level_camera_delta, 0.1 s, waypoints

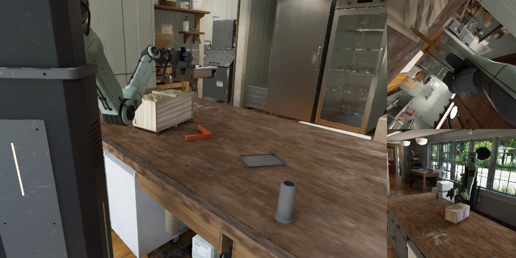R 23 100 1337, 99 4 12, -12 7 99, 0, tips 44 76 123, 27 50 77, 7 48 77, -13 45 71. Base. Camera 425, 1 32 95, 100 -2 0

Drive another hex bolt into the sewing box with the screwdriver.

R501505500500501500500t499503498i501506493m500503499r500501499
